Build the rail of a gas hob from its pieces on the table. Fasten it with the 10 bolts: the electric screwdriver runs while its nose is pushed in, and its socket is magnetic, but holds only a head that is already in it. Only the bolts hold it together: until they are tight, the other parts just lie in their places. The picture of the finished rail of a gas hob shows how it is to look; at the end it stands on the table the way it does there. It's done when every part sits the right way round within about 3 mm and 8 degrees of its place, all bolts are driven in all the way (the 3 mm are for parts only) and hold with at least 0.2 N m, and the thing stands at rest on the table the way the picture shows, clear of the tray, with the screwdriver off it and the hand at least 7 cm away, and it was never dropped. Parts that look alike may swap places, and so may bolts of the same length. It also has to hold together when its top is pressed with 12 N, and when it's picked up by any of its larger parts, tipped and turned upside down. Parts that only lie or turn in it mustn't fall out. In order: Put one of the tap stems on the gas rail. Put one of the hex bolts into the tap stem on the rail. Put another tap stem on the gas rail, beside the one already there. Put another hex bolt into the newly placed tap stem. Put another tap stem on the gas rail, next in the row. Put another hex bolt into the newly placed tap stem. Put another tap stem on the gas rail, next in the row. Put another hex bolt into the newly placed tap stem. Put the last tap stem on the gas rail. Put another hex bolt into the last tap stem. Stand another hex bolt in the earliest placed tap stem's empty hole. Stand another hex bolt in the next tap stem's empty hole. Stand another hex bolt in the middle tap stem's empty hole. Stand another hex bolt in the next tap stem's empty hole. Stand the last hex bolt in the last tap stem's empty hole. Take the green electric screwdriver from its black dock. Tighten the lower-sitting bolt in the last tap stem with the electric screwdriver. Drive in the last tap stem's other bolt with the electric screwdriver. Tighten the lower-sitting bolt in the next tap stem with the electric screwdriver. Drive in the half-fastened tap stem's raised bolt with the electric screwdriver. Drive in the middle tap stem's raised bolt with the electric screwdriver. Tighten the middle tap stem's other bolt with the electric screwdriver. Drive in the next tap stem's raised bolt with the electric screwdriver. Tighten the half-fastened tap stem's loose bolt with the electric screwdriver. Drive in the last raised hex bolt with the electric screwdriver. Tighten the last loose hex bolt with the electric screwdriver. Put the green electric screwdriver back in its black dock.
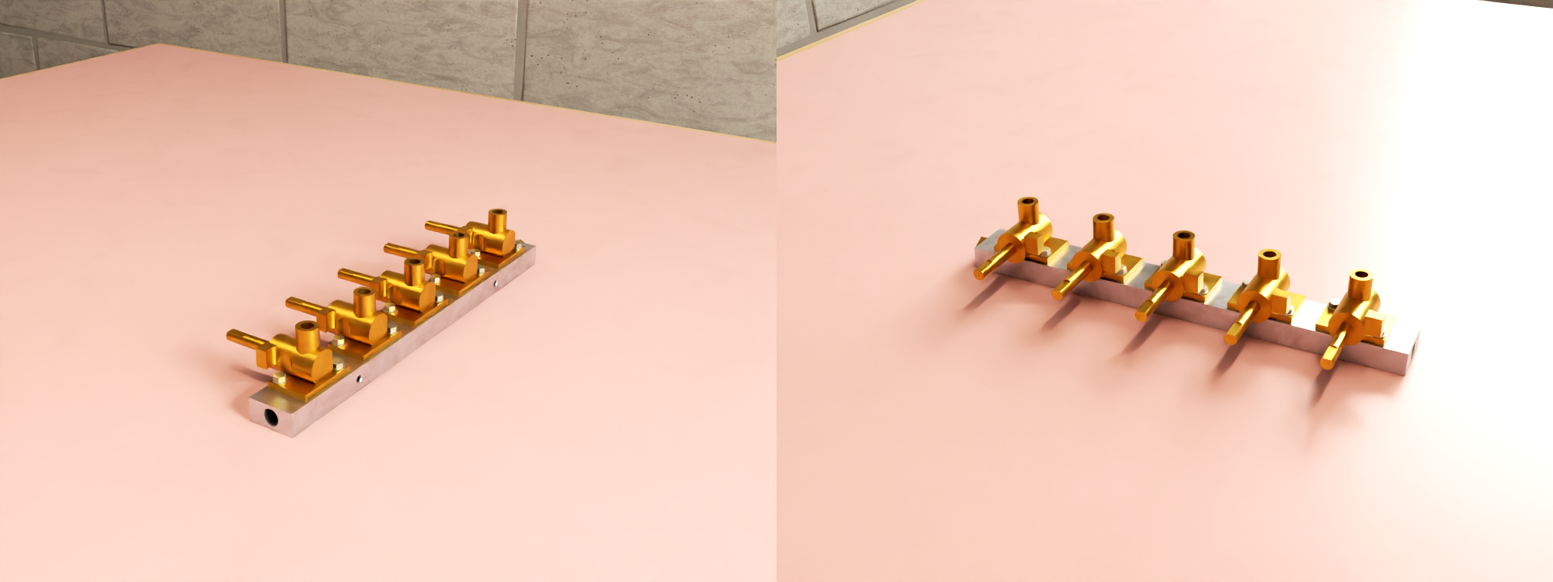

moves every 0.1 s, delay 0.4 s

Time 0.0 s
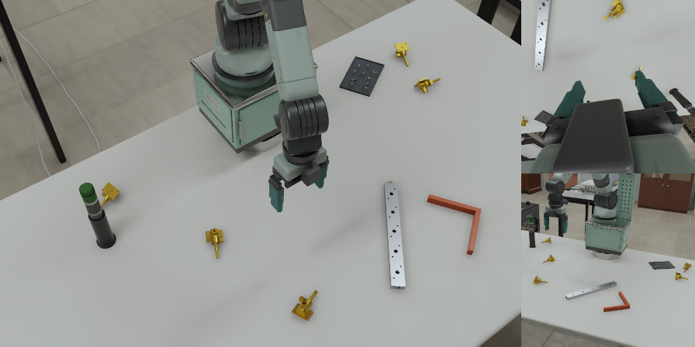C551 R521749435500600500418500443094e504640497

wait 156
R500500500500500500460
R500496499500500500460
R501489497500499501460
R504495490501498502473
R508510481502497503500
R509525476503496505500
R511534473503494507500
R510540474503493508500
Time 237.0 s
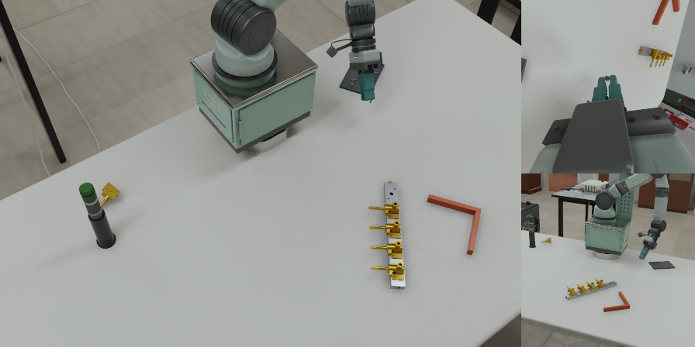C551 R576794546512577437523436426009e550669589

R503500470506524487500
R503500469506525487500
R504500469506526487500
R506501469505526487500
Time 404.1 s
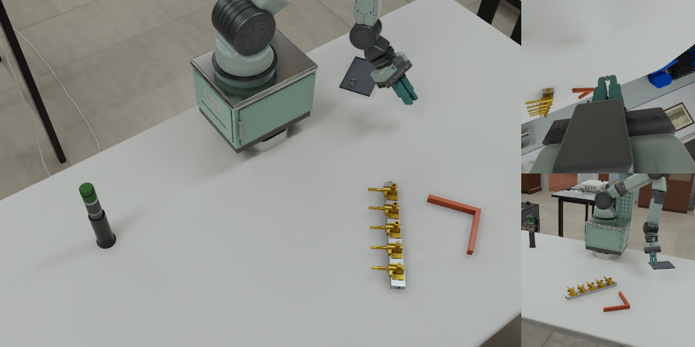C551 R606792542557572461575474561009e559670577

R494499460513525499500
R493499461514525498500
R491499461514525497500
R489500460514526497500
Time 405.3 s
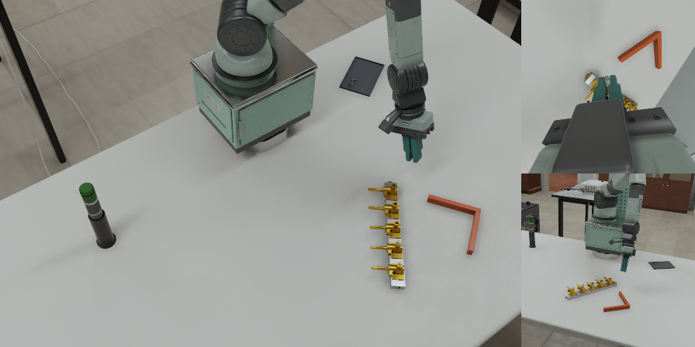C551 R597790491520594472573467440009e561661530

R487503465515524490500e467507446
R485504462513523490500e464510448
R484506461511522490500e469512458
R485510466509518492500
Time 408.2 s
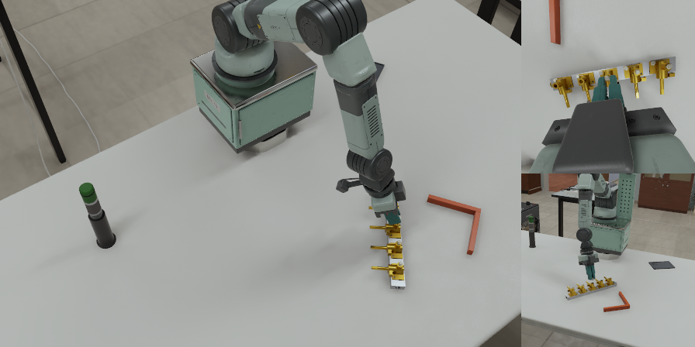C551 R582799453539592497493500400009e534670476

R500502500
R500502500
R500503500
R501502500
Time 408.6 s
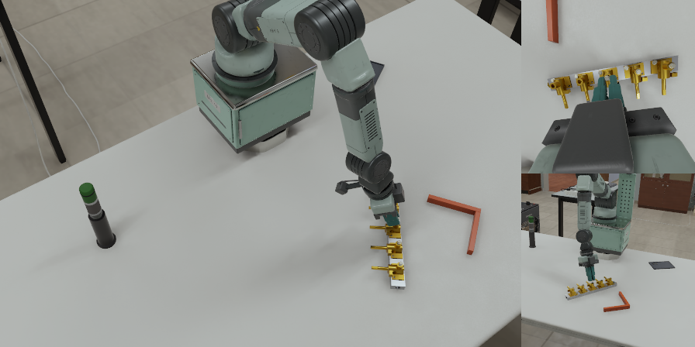C551 R582801453539592497493500400009e534671474

R500502500
R500502500
R500503500
R500503500
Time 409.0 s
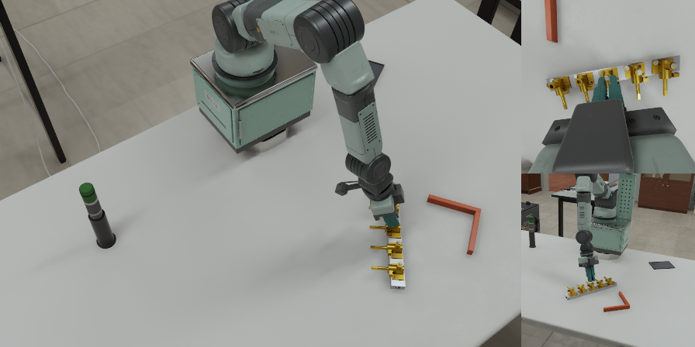C551 R582802453539592497493500400009e533672473

R500502500
hold
hold
hold
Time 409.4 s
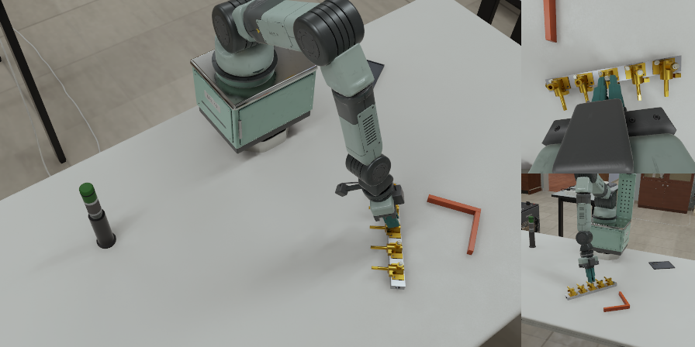C551 R582803453539592497493500400009e533673472

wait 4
R500500500500500500515
R500500500500500500504
R499499500
R498496500
R496491500
R495488500
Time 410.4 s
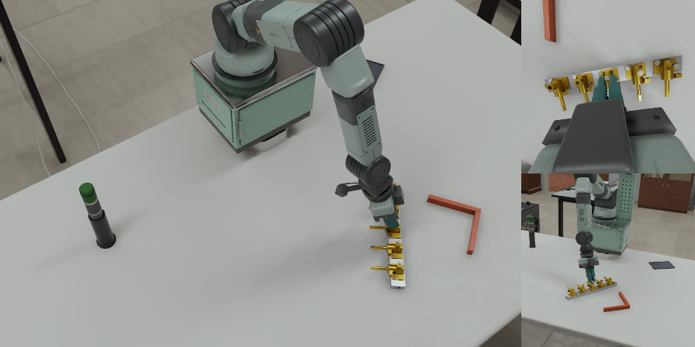C551 R582803453539592497493500400012e533674472

R495487500500500500526
R496489501
R497492501
hold
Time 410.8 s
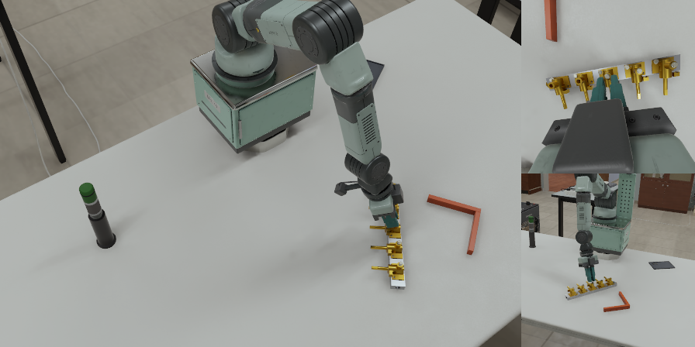C551 R581801453539592497493500400013e532672473

hold
hold
hold
hold
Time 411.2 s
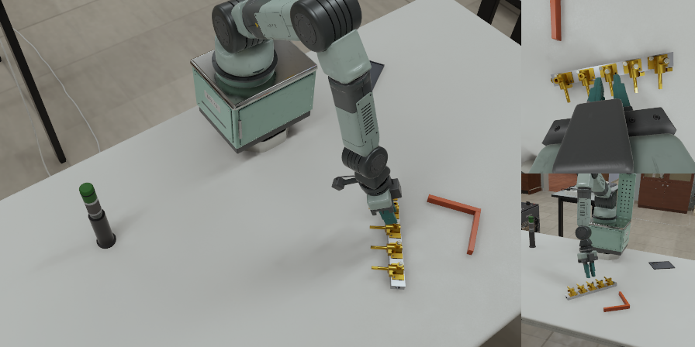C551 R580797454539592497492500400028e532667476

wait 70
R500497501500499500514
R500491505500497501500
R500487513500494501500
R500486524500488502500
R500487534500482502500
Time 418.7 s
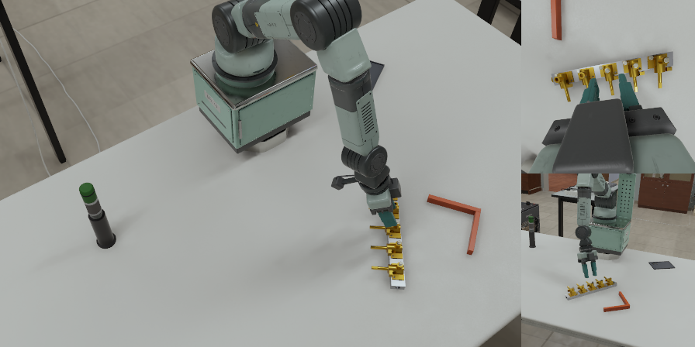C551 R579796454539592497493500400039e532667476

R499490543500477503500
R498494546500474503500
R498496546499473503500
R498498544499472503500e514493522
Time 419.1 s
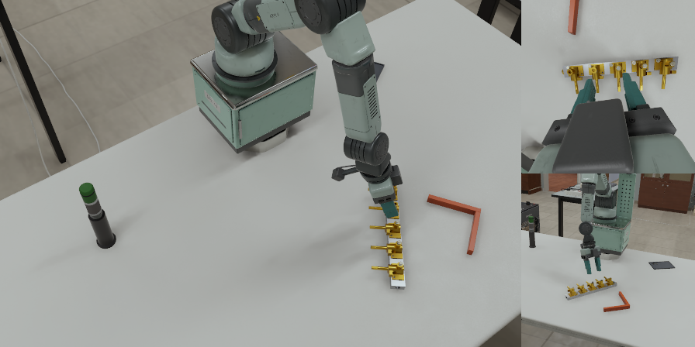C551 R579791461537593502506500400053e533663481

R499499543499471503500
R499500541498472503500
R498501541497472503500
R498502539498472503500
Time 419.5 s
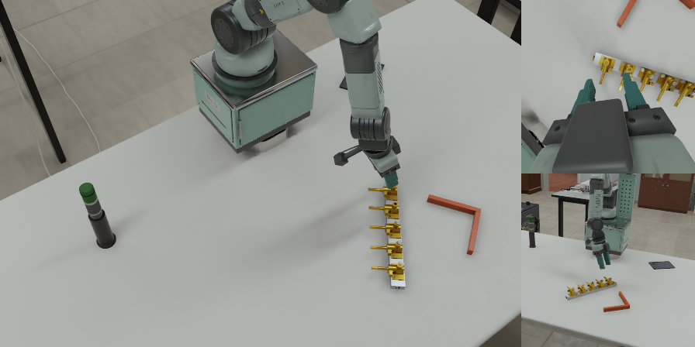C551 R578788481530594514543500410053e536657490

R498502537498471502500
R498502536497472502500
R498502535497472502500
R498502534497472501500
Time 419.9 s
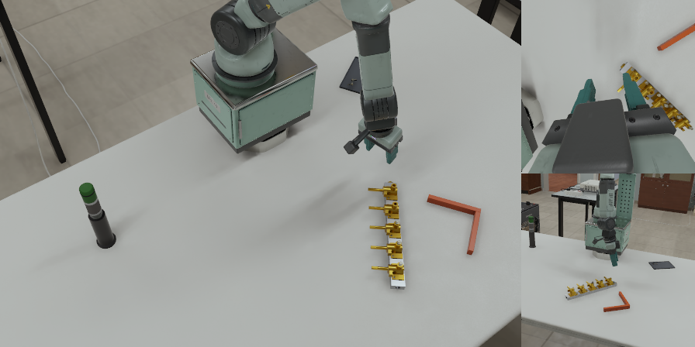C551 R578788498518596521577500436053e542655499

R498503534497472501500e513500528
R499503534497472500500
R499504534497472500500
R500504533496472500500
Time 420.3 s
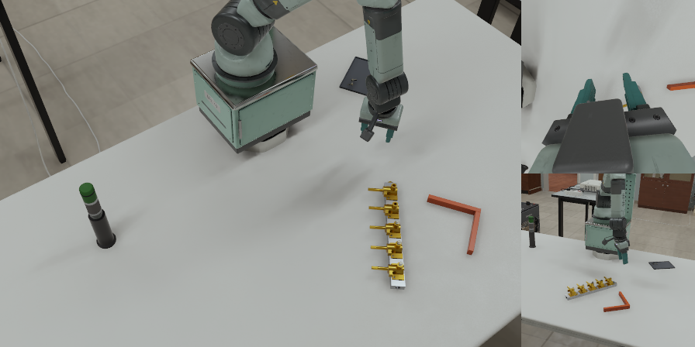C551 R577789514506597522596500474053e548655509

R500505533496472499500
R500505533497472499500
R500505533497472499500
R500506535497472498500e506504536
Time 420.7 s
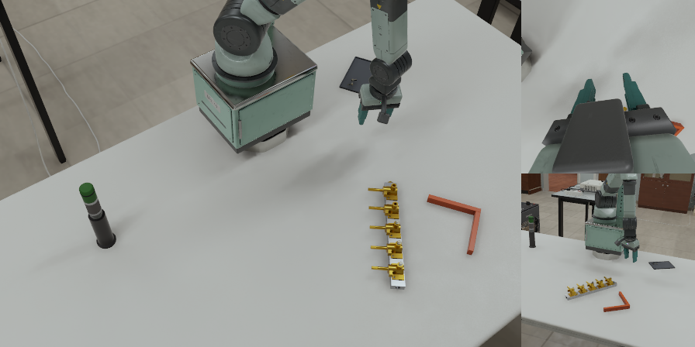C551 R576791528497598517599500516053e553655521

R500507536498472498500
R500507537498472498500
R501507537498472497500
R501508537498472497500
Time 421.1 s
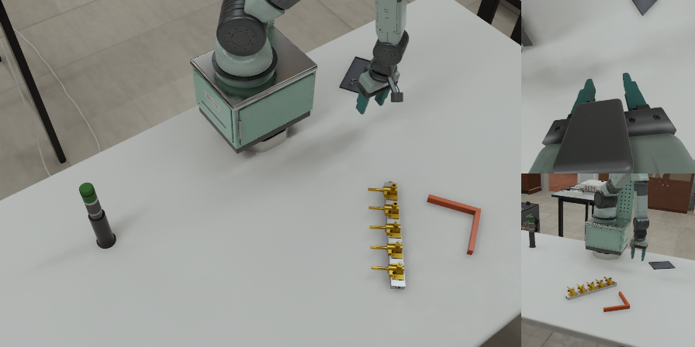C551 R576793543493599510583501555053e557656534

R501510540499472497500
R501512541499473497500
R501513541499474497500
R500515541499476497500
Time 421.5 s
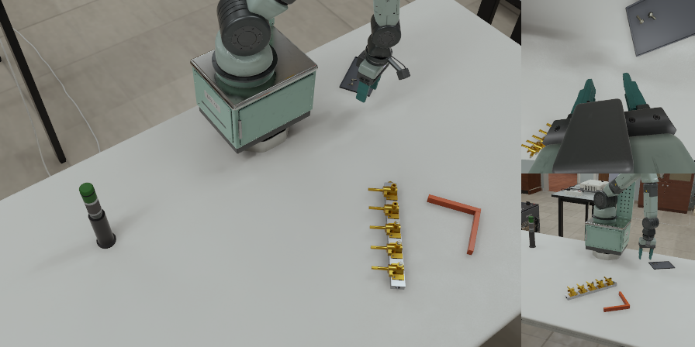C551 R576796559494600504553500585053e559658550

R500516533500481497500
R500515523501486498500
R501512512501491499500
R501509506500496499500
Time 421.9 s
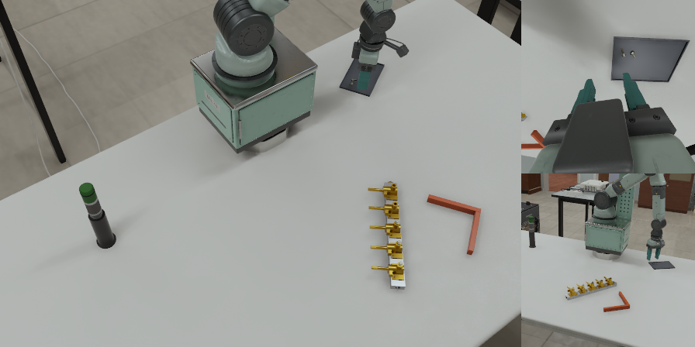C551 R576802576497600500516501599053e559663566

hold
R500501500500500500500
hold
hold
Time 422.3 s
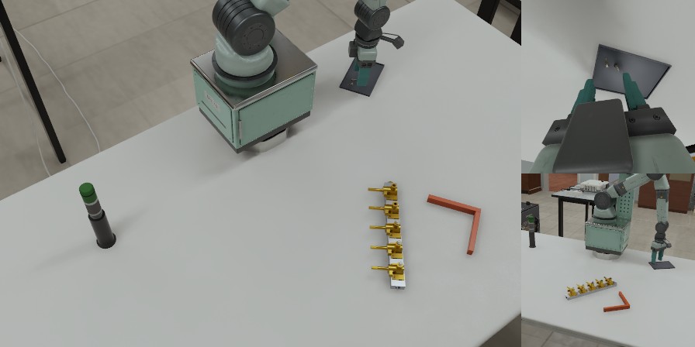C551 R576807585500600500497500600053e559669575

hold
hold
hold
hold
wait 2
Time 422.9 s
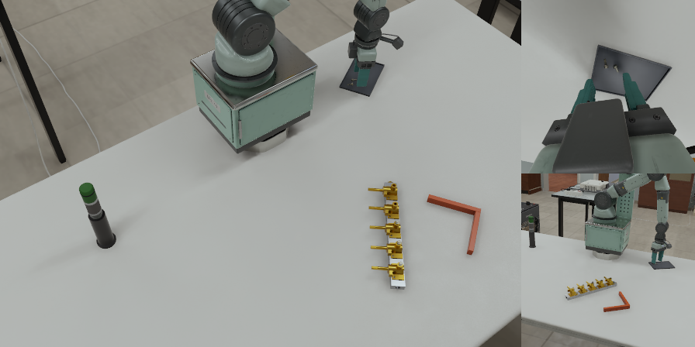C551 R576808585500600500497500600053e560670576

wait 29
R500494501500498499486
R500483502501494499500
R498485506501488499500
R496499513500481499500e498500503
R494512514499481500500
R497516507499487501500
R499513502500493501500
hold
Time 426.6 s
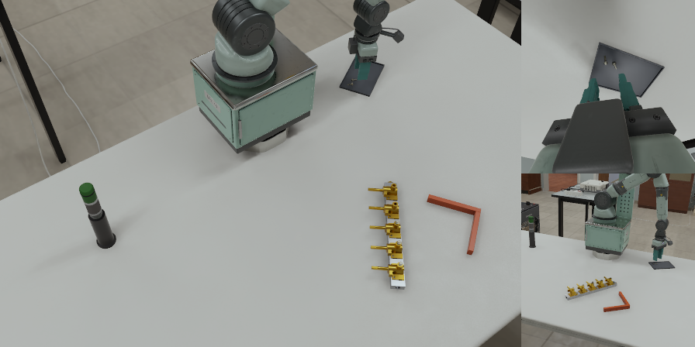C551 R576803586501600501487499599039e557666575

R500501501
hold
hold
hold
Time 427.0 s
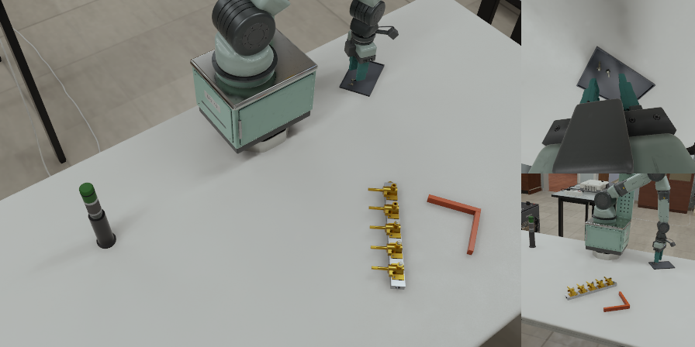C551 R574809590500600500467500595039e559671578

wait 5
R500501500500500500475
R500503500
R500505500
R500505500
R500505500
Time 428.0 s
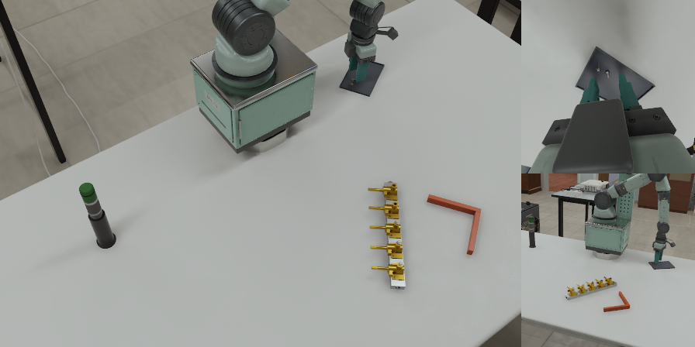C551 R574809590500600500467500594039e559671578

R500506500500501500500
R500506500
R500506500
R500505500
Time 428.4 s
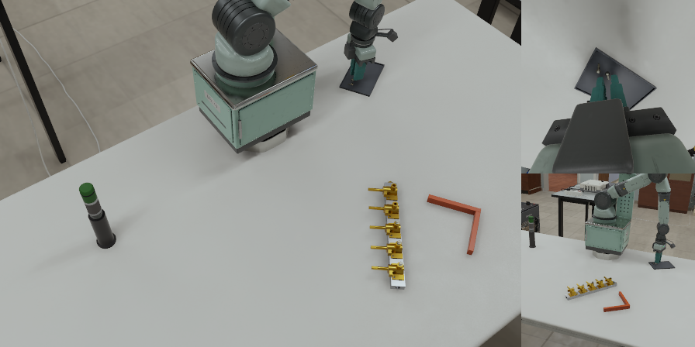C551 R574811590500600500467500594014e560673578

R500504500
R500504500
R500503500
R500502500
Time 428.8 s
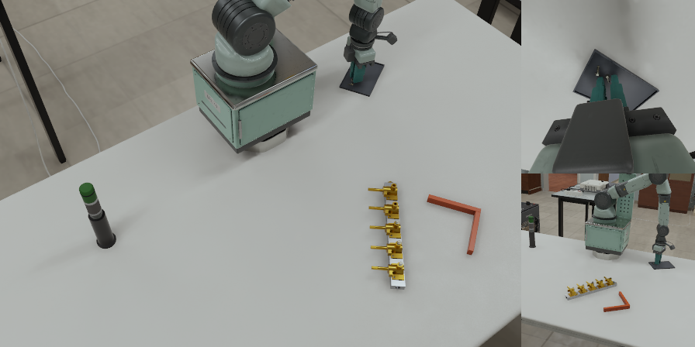C551 R574814590500600500468500595014e561675579

R500502500
R500503500
R500500500
hold
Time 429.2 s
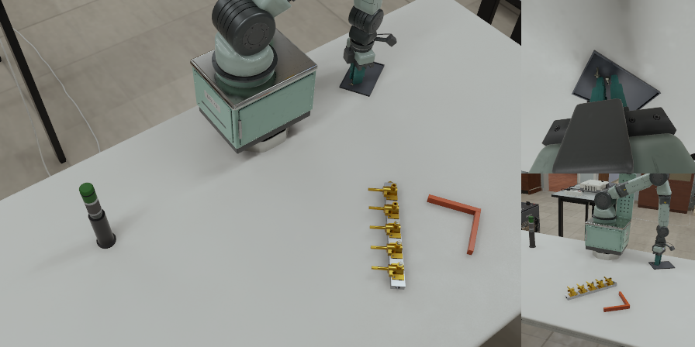C551 R574815590500600500468500595014e562676580

hold
hold
hold
hold
hold
R500500500500500500487
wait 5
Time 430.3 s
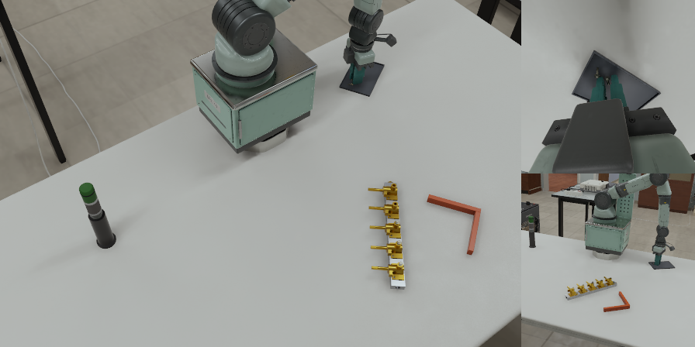C551 R574815590500600500468500595014e562676580

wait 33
Re503500495
hold
Re504501493
hold
Re504500492
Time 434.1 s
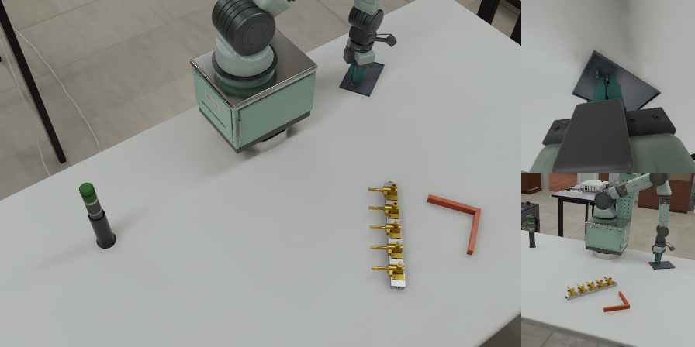C551 R574815590500600500468500595009e562676580

R500494501
R500486500
R501483500498506500500
R501486500496514499500
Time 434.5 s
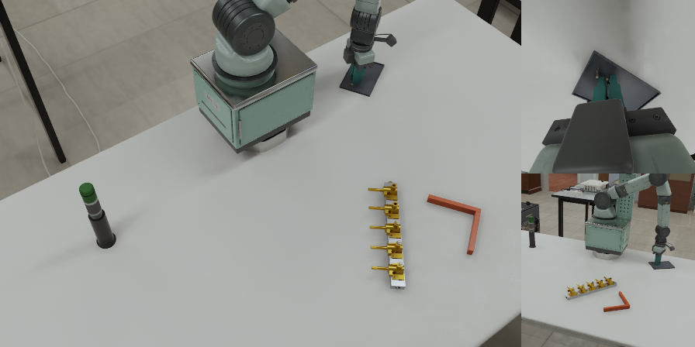C551 R574815590500600500468500595009e563676578

R502490501495522498500
R502493500494526497500
R503494500493528496500
R504495501494529495500
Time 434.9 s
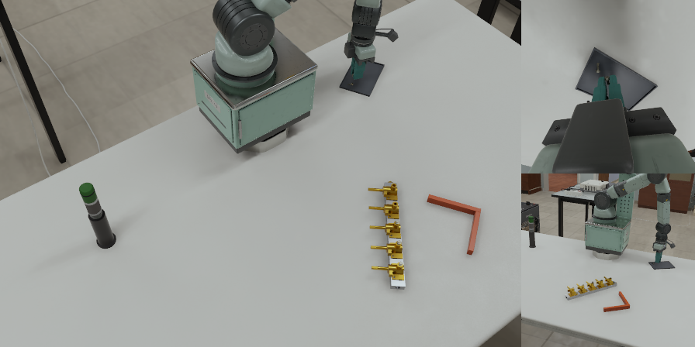C551 R575810590500600498474502597009e563673574

R504496502495529494500
R504496502495528494500
R504497502495528494500
R505498502496528493500
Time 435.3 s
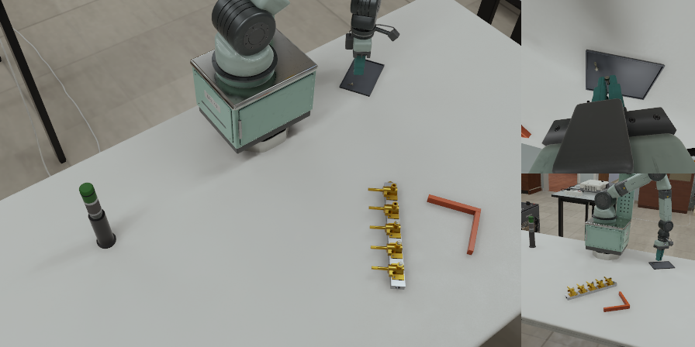C551 R576807590503599489513511599009e557670580

R504499502496528492500
R504499502497528492500
R504499502497528492500
R504499502498527492500
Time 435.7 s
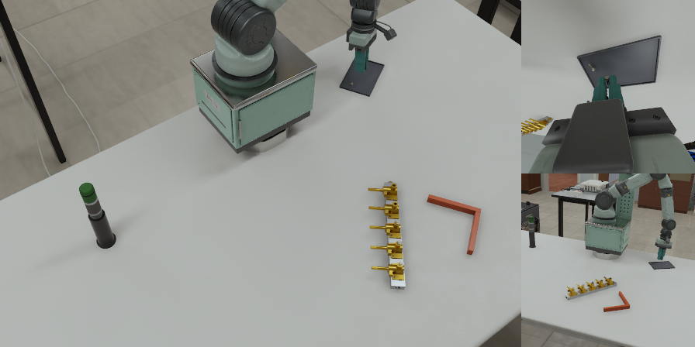C551 R577805591505598480554514583009e552670588

R504499503498528491500
R504499502499528491500e495505508
R503500502499528491500e501503501
R503500502500528491500e504502498
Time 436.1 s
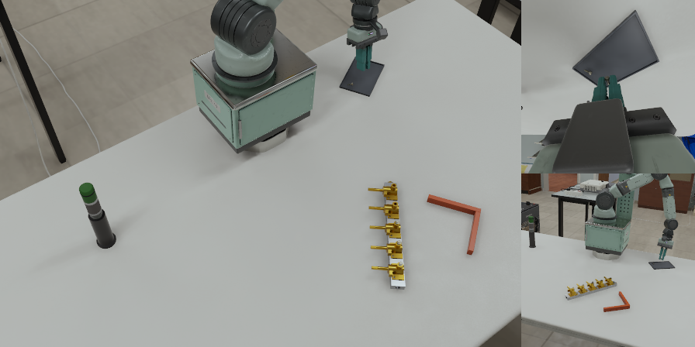C551 R579805592507596473585509553009e547672596

R503500503501528491500e503502500
R503500503501528491500e502502500
R504500503501528491500
R504500503501529490500e500503503
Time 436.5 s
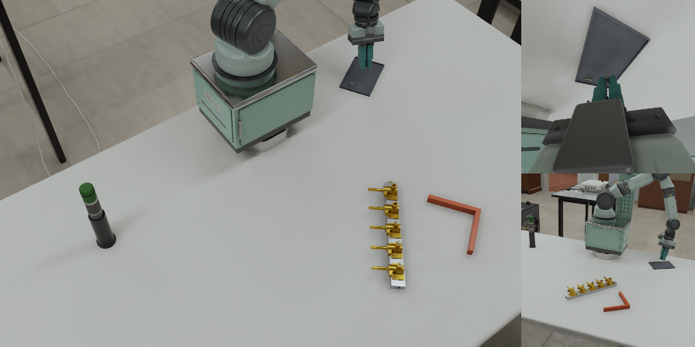C551 R581805593508595469599497514009e544674599

R503500503502528490500
R503501504503528491500e501501500
R503501504503527491500e503501498
R504501503503527491500
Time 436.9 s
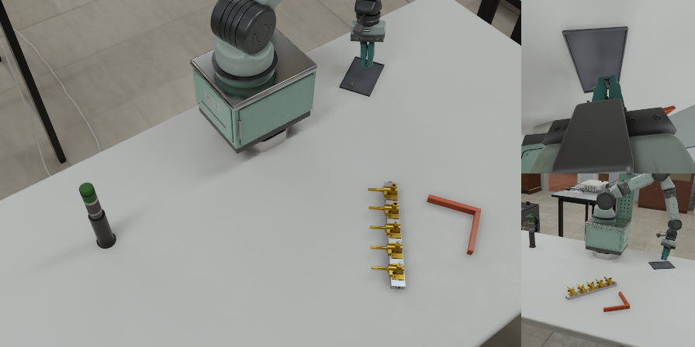C551 R582804594507594467594483472009e545676600

R503501504504528492500
R503501504505528492500
R504501504505527492500
R503501505505527493500e503500497
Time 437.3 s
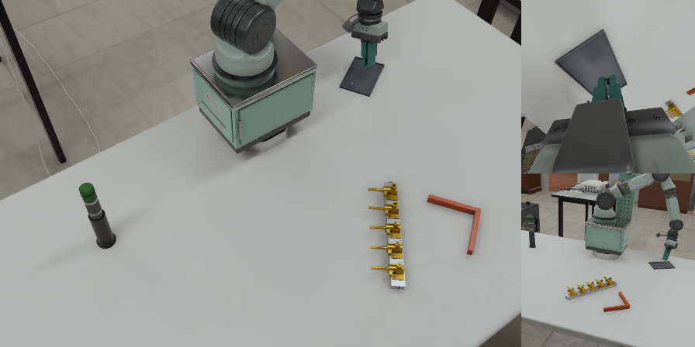C551 R583805596507595468571473435009e545676600

R503501504506528493500
R504501504506528494500
R504502505506528495500
R504503505507528495500
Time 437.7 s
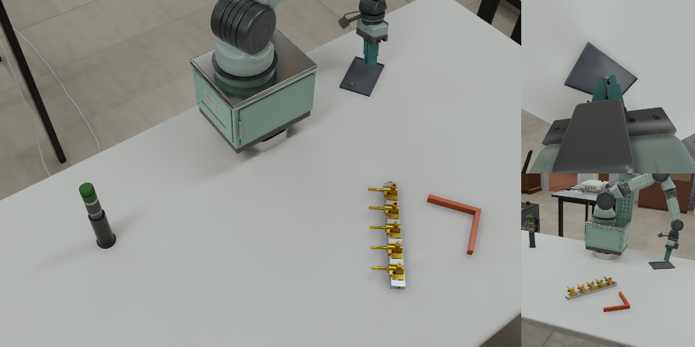C551 R585805598505596472535472411009e545677601

R503504504507529495500
R503504504507528496500
R503504505508528497500
R502505505508528498500
